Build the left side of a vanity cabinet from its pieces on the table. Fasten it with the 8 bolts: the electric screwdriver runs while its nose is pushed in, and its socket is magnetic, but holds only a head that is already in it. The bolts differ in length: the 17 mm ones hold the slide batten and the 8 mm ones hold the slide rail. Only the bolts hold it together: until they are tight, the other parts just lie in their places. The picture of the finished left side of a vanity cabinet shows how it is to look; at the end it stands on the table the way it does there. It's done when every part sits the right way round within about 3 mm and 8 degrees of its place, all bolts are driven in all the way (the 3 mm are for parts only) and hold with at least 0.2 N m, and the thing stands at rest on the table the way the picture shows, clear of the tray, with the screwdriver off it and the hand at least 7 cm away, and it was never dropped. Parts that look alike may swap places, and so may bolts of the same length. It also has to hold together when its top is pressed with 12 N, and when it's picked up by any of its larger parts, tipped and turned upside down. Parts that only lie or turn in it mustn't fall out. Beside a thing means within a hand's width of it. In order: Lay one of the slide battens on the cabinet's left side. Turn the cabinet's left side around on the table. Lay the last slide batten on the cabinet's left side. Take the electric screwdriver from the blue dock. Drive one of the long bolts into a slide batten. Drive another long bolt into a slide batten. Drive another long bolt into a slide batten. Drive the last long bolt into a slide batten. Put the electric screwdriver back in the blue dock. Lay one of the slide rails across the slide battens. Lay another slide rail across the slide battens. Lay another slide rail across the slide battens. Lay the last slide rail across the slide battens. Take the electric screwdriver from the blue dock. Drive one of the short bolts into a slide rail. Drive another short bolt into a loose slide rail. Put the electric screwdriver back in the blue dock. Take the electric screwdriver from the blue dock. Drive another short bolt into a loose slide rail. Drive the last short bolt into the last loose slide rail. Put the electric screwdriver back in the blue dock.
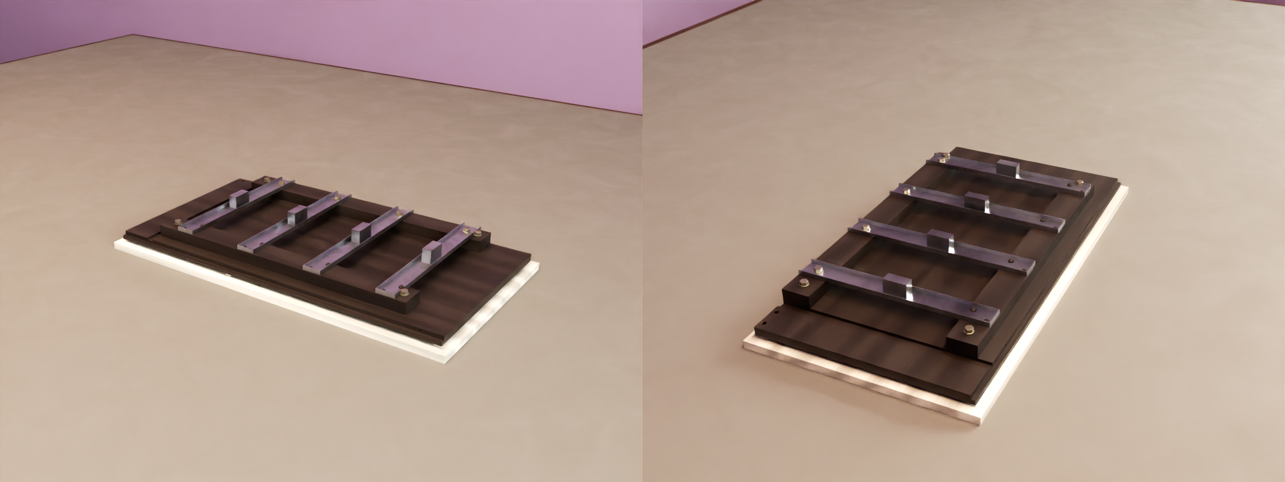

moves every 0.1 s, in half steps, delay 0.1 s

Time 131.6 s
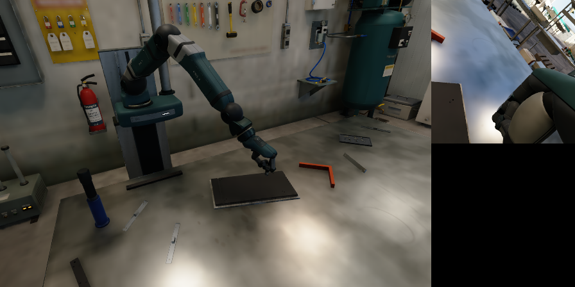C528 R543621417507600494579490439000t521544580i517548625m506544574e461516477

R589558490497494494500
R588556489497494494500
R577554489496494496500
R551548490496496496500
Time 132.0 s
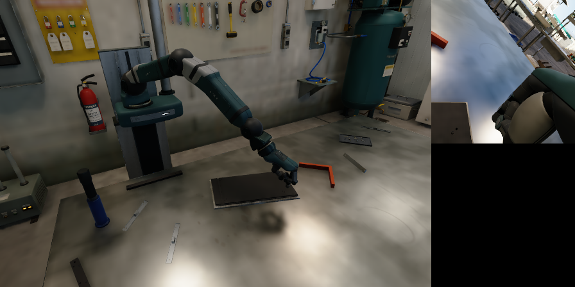C528 R562634415510599493581488443000t521544580i517548625m506544574e470537475

R527542494
R512536495
R504530499
R501518499
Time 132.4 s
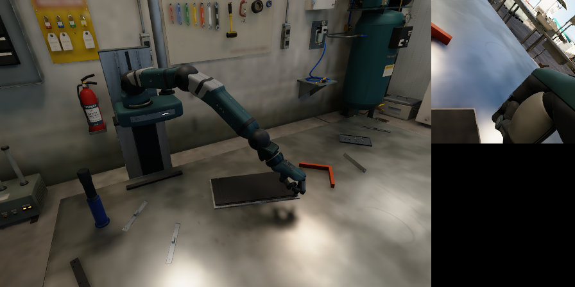C528 R565641414511599492581486443000t521544580i517548625m506544574e471547474

hold
hold
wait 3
R499502501
R499510501
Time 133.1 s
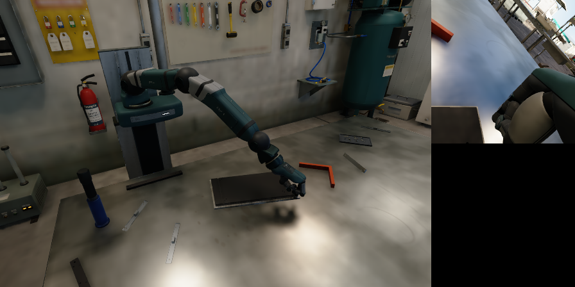C528 R565642414511599492581486443000t521544580i517548625m506544574e472548474

R499516501
R500518500
R501514501
R500508506
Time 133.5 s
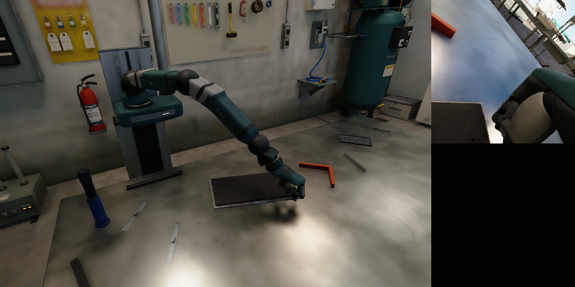C528 R565645414511599492581486443000t521544580i517548625m506544574e472550474

R500502511500498500500
R498498513
R496500520500498500500
R496502534500496500500
